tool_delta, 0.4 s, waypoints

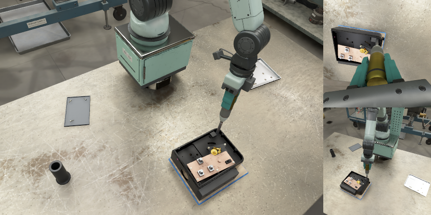R 266 595 486, 2 99 -12, 64 8 76, 32. Camera 829, 6 80 60, 100 -8 0

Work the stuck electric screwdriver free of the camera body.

R503505500503499500468
